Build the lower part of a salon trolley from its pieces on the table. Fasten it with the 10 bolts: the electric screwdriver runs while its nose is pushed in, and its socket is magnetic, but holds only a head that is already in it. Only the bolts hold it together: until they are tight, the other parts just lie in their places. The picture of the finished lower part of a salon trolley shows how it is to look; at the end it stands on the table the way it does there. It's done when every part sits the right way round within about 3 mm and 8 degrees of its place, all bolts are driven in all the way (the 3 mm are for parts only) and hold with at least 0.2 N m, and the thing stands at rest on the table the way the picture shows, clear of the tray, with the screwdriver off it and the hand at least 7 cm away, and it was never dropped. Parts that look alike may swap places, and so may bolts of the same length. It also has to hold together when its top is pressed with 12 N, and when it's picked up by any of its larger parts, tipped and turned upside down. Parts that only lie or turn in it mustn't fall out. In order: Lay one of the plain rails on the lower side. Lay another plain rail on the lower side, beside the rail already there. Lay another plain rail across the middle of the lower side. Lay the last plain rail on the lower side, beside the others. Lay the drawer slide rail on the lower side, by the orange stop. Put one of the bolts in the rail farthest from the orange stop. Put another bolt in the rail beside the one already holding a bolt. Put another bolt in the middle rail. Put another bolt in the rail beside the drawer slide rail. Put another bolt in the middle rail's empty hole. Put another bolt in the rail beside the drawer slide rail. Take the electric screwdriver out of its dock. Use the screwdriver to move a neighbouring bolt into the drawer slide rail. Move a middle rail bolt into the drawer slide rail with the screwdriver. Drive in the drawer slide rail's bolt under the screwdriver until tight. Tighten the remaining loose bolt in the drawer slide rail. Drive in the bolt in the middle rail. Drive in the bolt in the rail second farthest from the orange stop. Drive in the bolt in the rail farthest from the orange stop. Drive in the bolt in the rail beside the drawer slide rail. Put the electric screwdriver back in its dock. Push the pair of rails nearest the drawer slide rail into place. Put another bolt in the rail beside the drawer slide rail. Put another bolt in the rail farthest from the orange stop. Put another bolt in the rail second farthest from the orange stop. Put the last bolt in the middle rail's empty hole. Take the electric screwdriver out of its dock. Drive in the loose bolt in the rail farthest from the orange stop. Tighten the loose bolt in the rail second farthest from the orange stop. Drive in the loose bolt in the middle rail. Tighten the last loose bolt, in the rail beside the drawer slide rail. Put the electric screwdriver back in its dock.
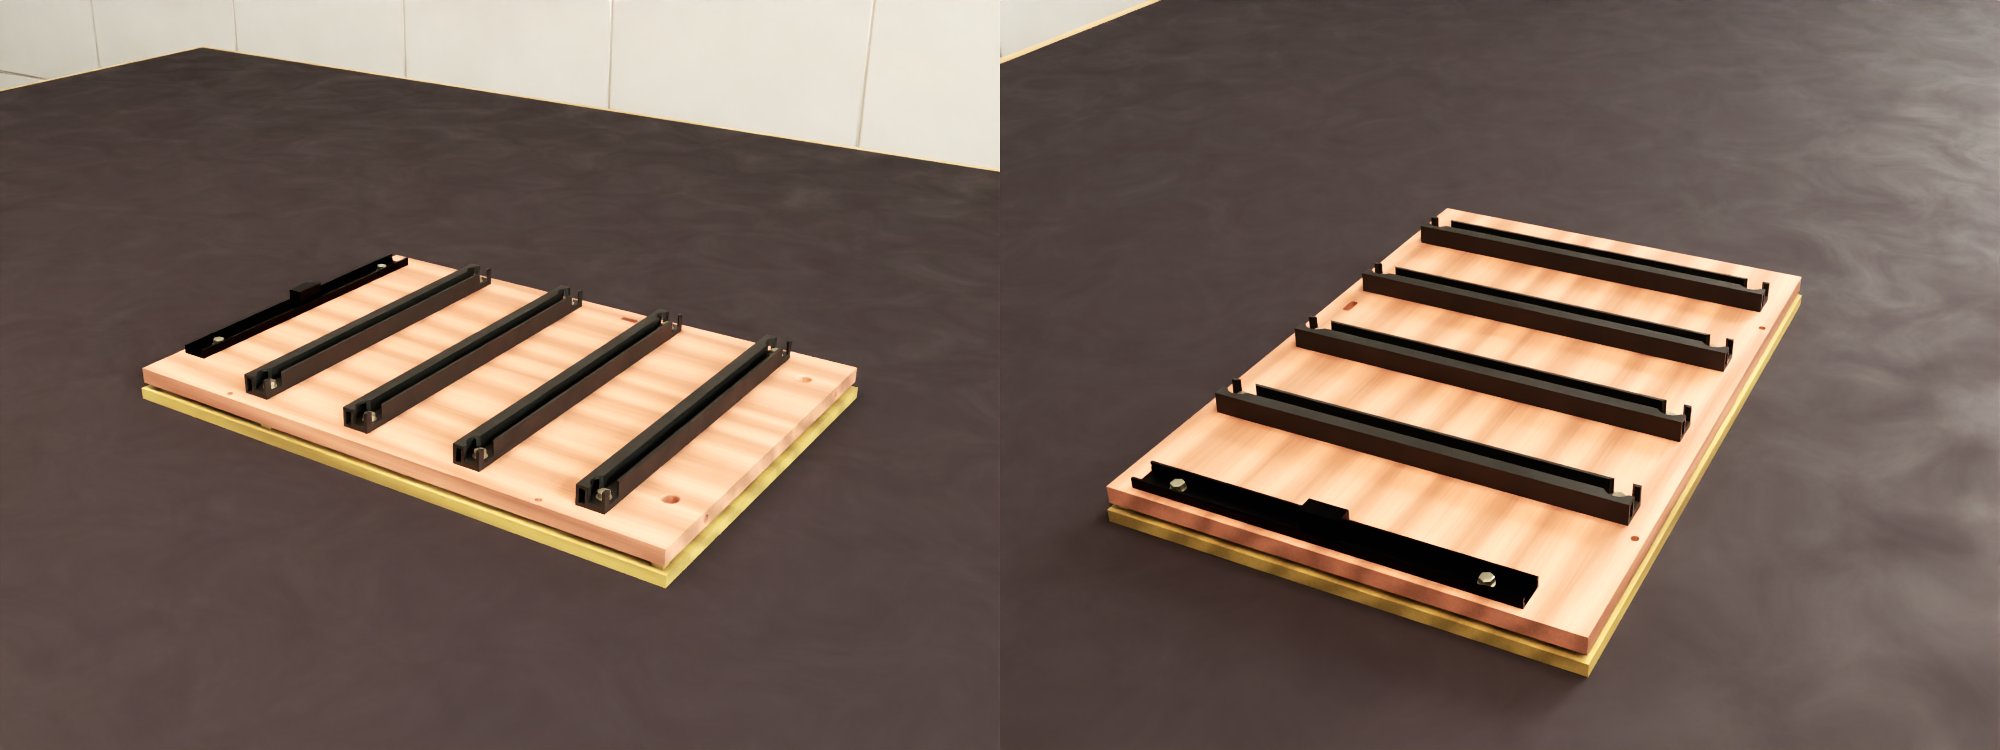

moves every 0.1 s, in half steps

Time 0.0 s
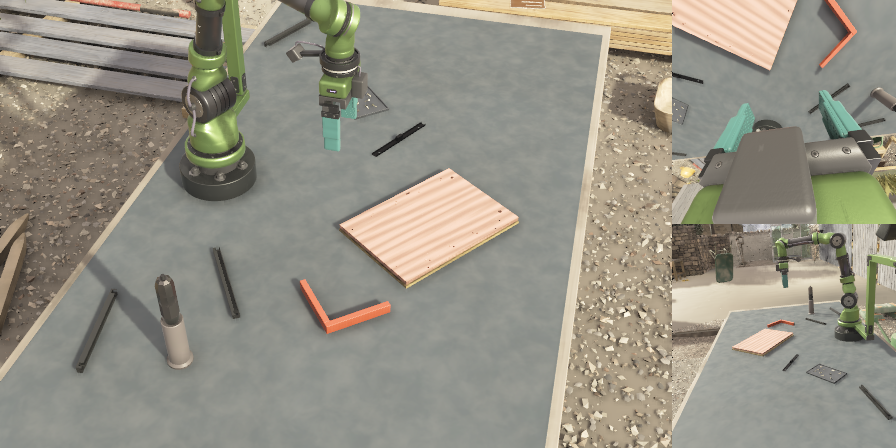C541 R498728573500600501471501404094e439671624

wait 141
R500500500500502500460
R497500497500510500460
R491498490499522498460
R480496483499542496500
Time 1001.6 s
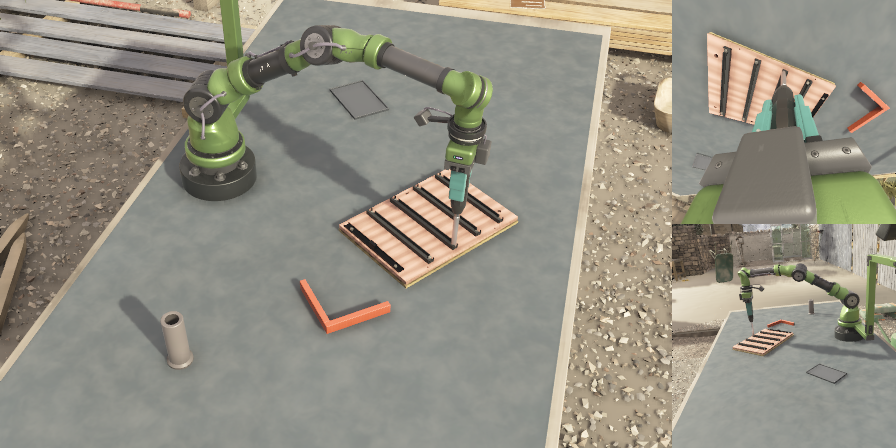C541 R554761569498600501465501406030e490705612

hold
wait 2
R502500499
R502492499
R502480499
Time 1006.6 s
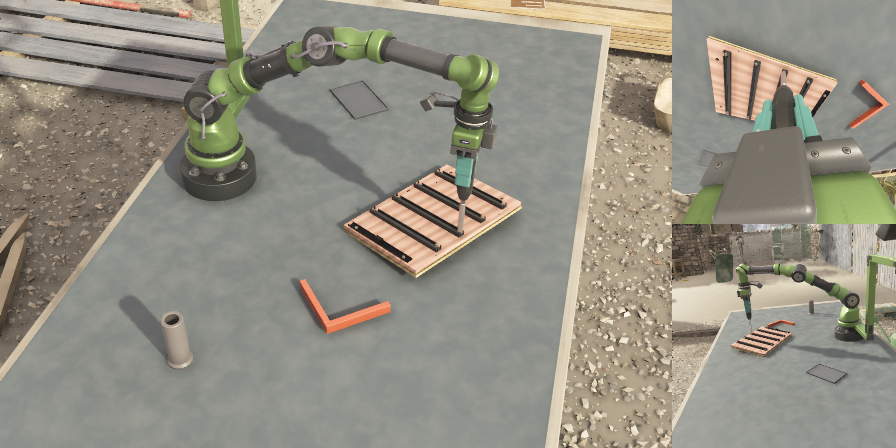C541 R557756573499600500465500406030e491706613

hold
hold
hold
hold
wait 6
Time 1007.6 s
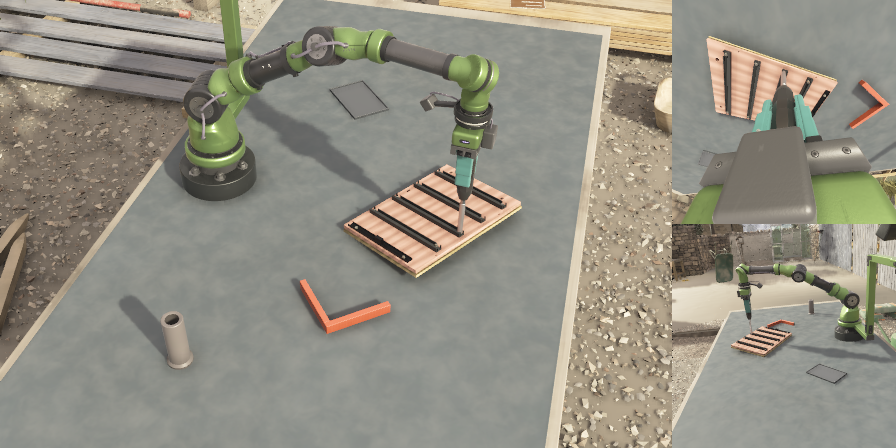C541 R557756573499600500465500406030e491706613

hold
hold
hold
hold
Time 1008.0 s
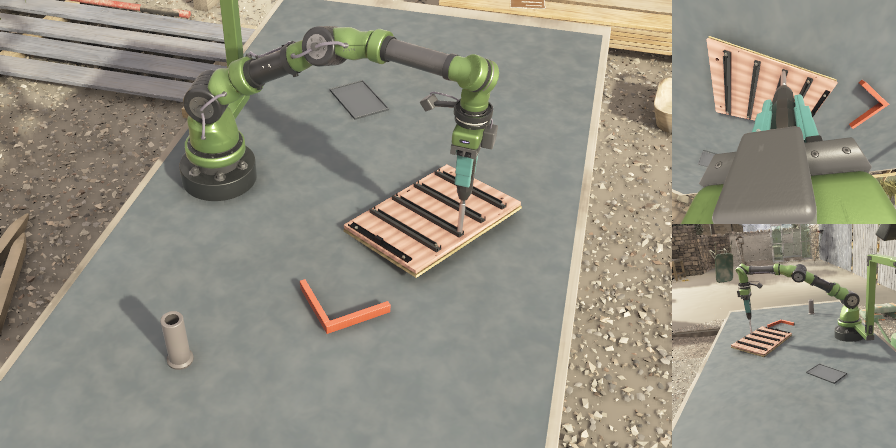C541 R557756573499600500465500406030e491706613

hold
hold
hold
hold
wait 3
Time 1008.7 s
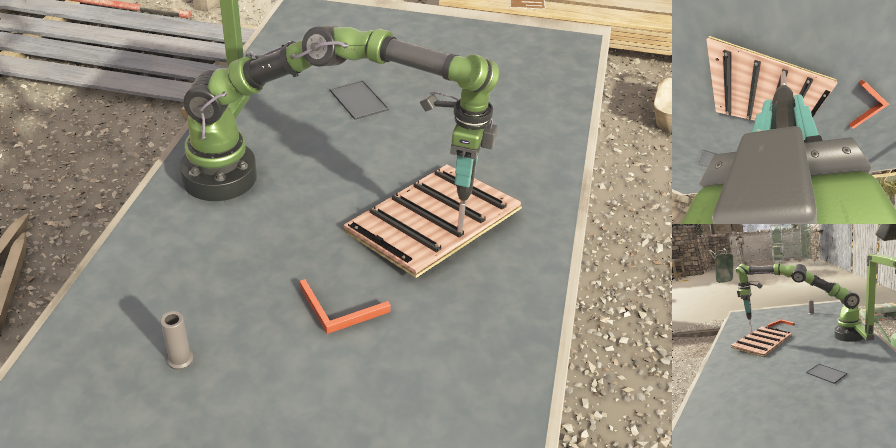C541 R557756573499600500465500406030e491706613

hold
hold
hold
hold
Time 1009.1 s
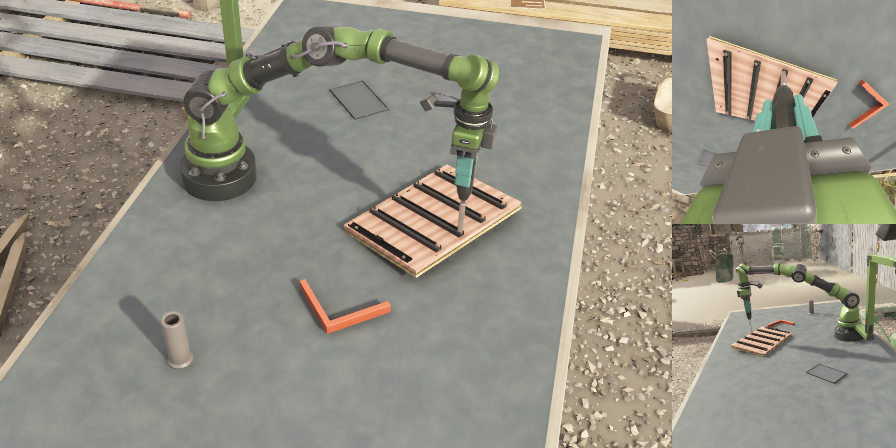C541 R557756573499600500465500406030e491706613

hold
hold
hold
hold
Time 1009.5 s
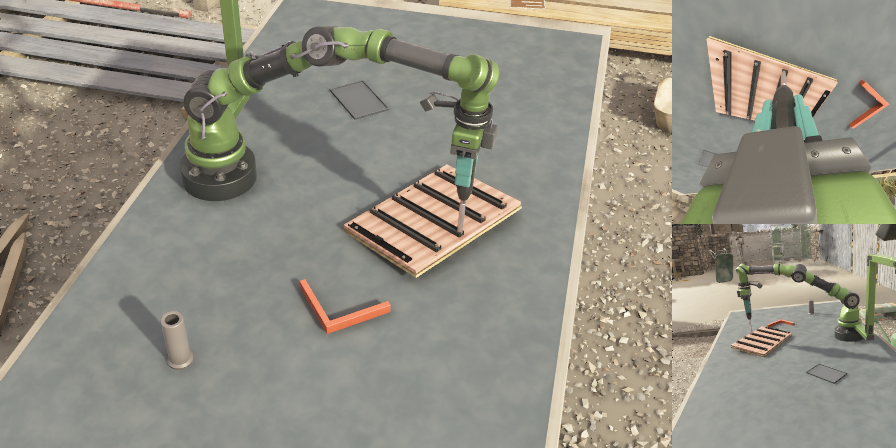C541 R557756573499600500465500406030e491706613

hold
hold
hold
hold
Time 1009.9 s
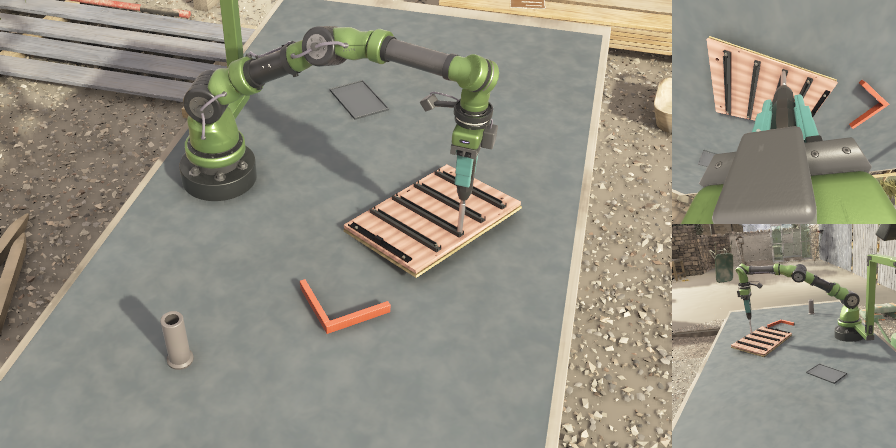C541 R557756573499600500465500406030e491706613

hold
hold
hold
hold
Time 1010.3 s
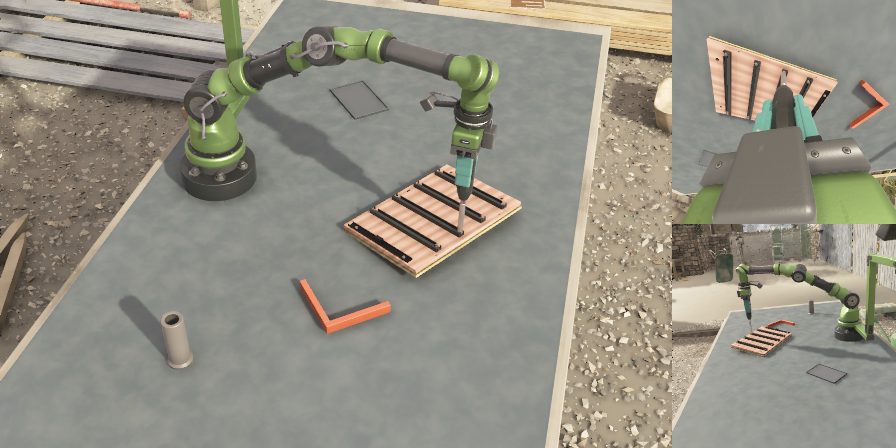C541 R557756573499600500465500406030e491706613

hold
hold
hold
hold
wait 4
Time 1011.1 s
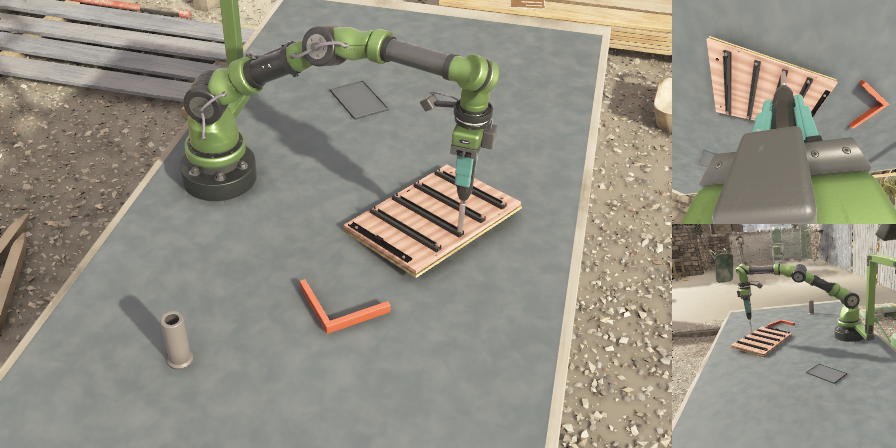C541 R557756573499600500465500406030e491706613

hold
hold
hold
hold
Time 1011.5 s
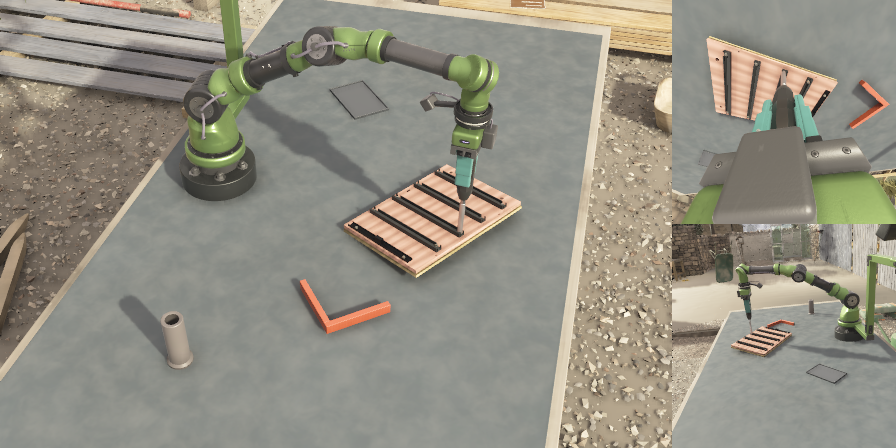C541 R557756573499600500465500406030e491706613

hold
hold
R501498502
R501502502
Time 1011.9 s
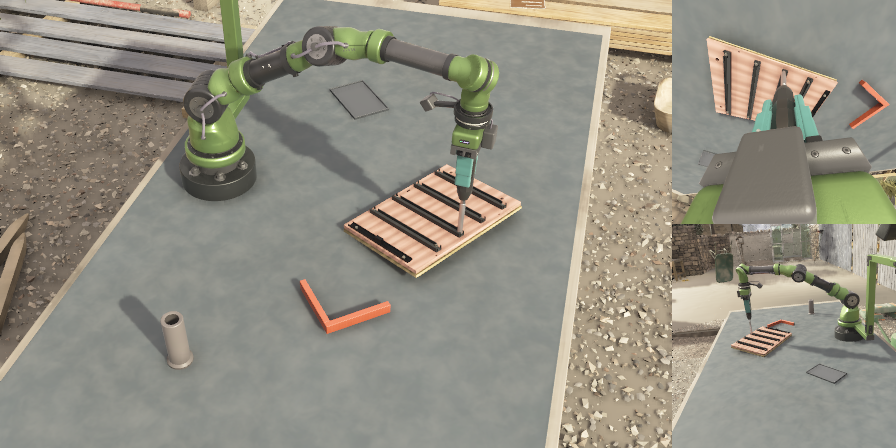C541 R557756573499600500465500406030e491706613

R501504502
R501504502
R497508497
R499510498
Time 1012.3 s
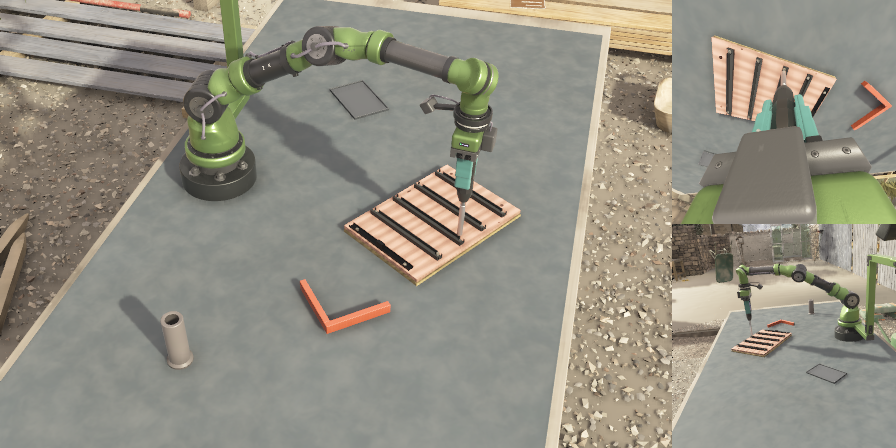C541 R557757573499600501465501406030e491706613

R500508500
R500508500
R500506500
R500504500
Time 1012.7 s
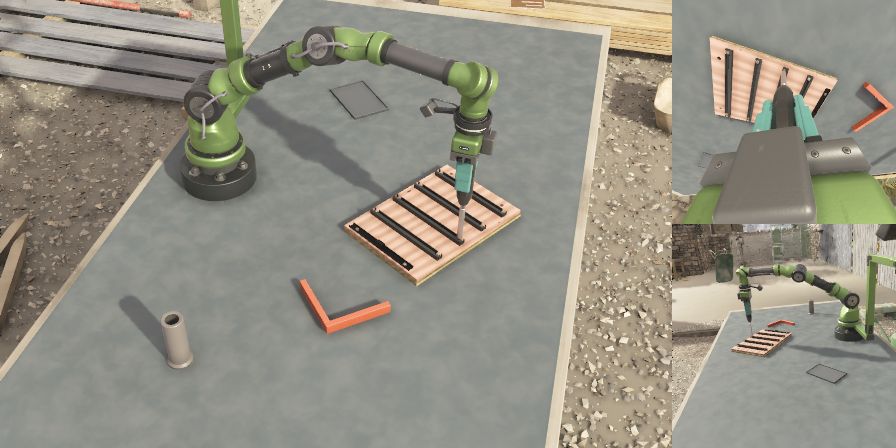C541 R557759573499600501465501406030e491706613

R500504500
R498502501
R498504501
hold
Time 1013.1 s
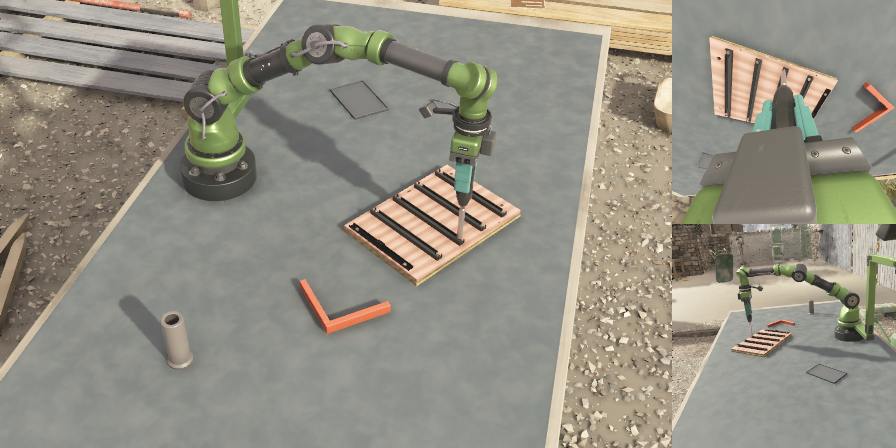C541 R557759573499600501465501406030e491706614

R500506500
hold
R500506500
hold
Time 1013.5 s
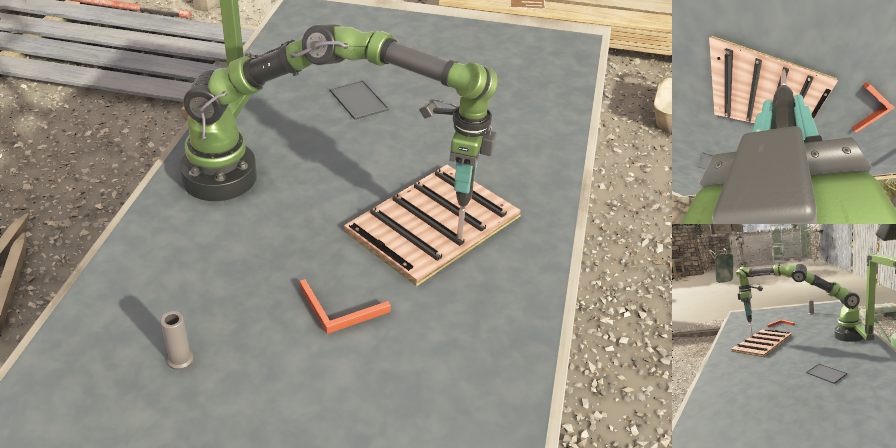C541 R557760573499600501465501406030e491706614

hold
hold
hold
hold
hold
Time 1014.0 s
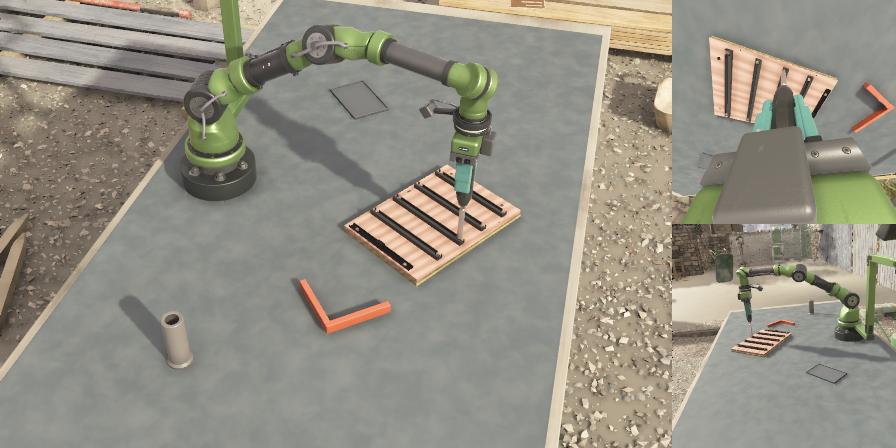C541 R557760573499600501465501406030e491706614

hold
hold
hold
hold
hold
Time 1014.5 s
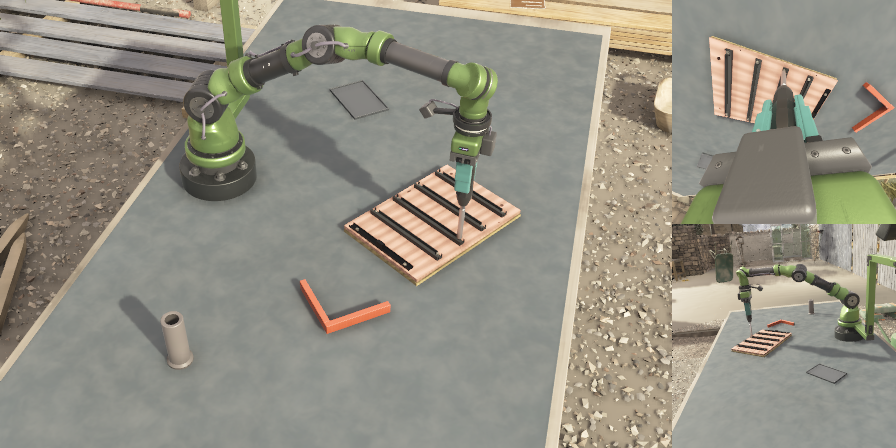C541 R557760573499600501465501406030e491706614

hold
hold
hold
hold
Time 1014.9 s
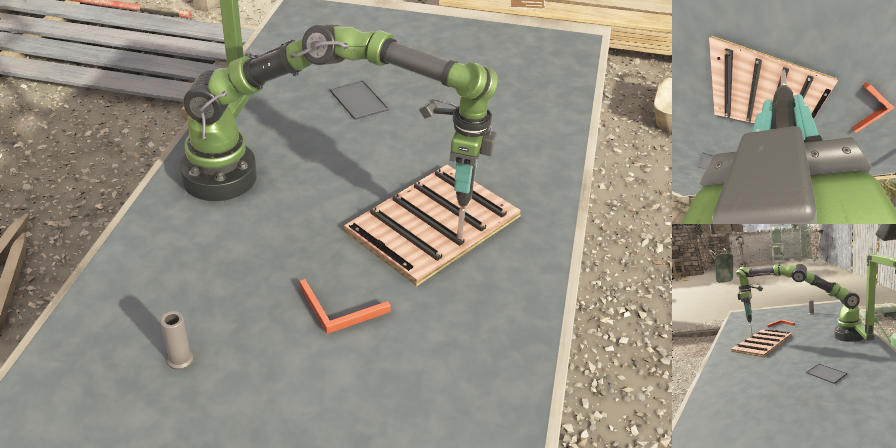C541 R557760573499600501465501406030e491706614

hold
hold
hold
hold
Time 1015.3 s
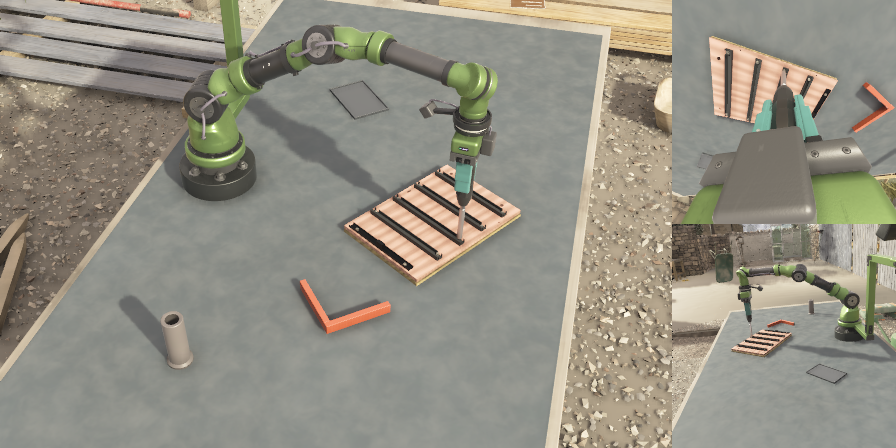C541 R557760573499600501465501406030e491706614

hold
hold
hold
hold
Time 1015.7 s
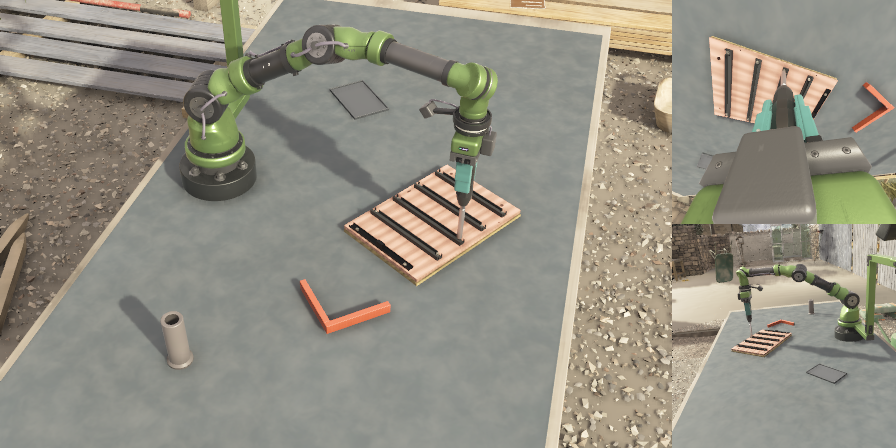C541 R557760573499600501465501406030e491706614

hold
hold
hold
hold
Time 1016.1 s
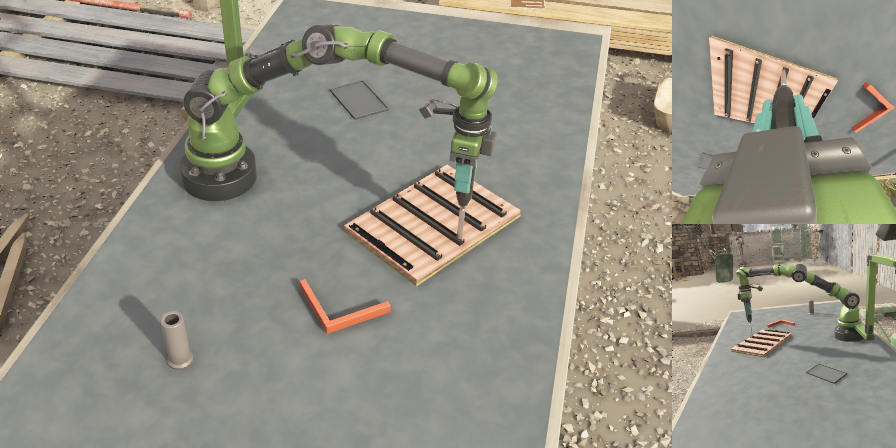C541 R557760573499600501465501406030e491706614

hold
hold
hold
hold
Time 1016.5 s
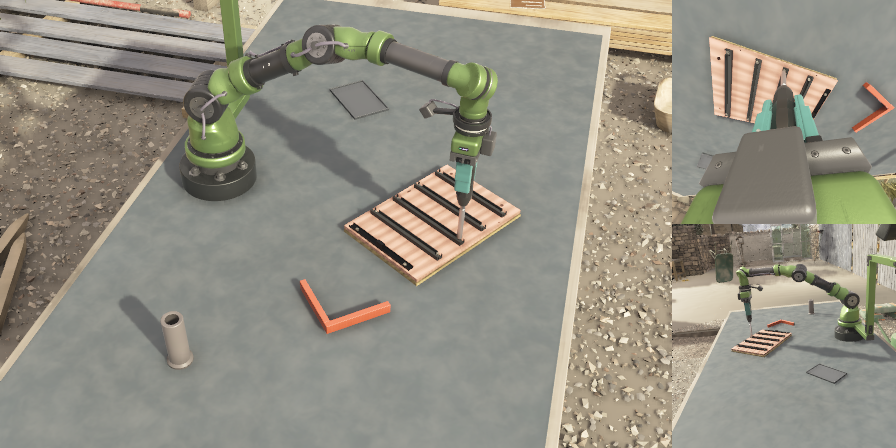C541 R557760573499600501465501406030e491706614

hold
hold
hold
hold
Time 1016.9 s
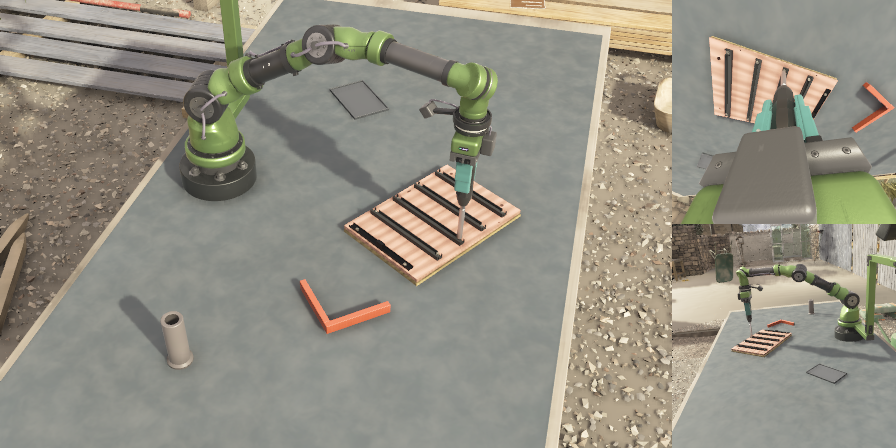C541 R557760573499600501465501406030e491706614

hold
hold
hold
hold
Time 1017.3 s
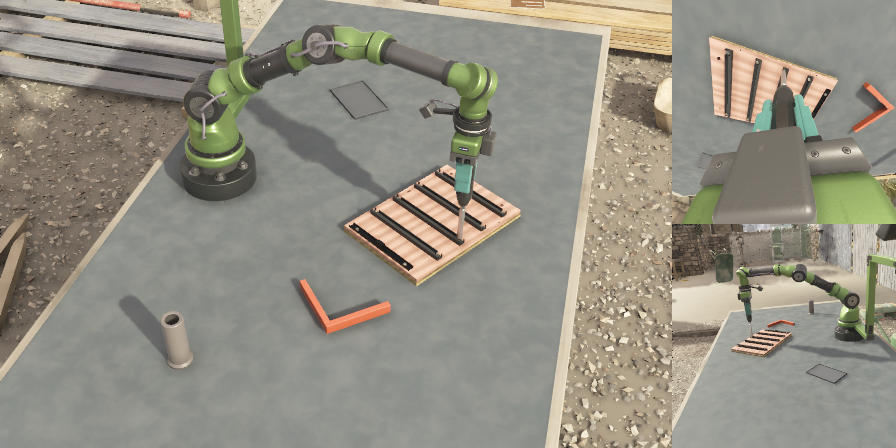C541 R557760573499600501465501406030e491706614

hold
hold
hold
hold
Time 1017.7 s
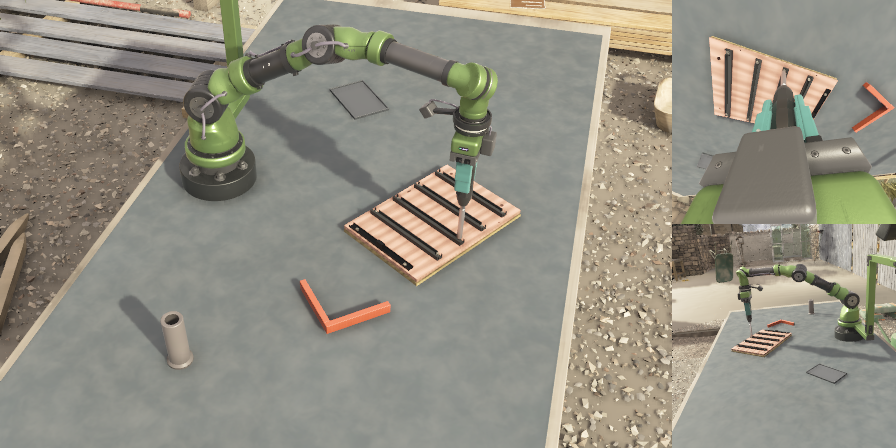C541 R557760573499600501465501406030e491706614

hold
hold
hold
hold
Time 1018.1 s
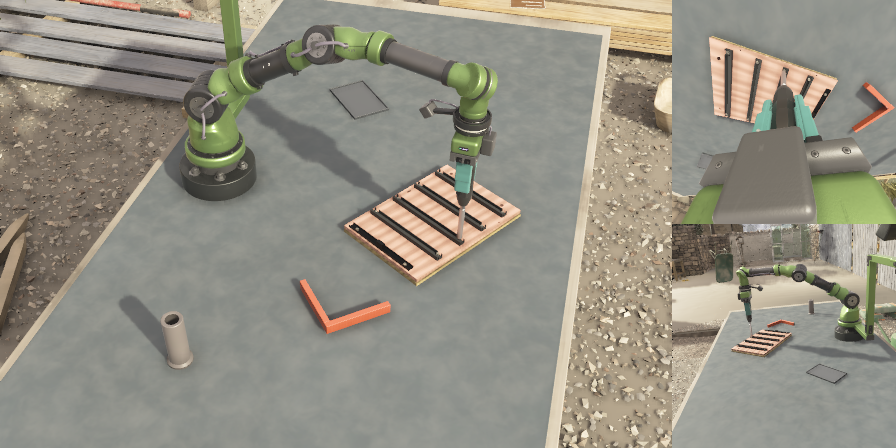C541 R557760573499600501465501406030e491706614

hold
hold
R500502500
R498496501
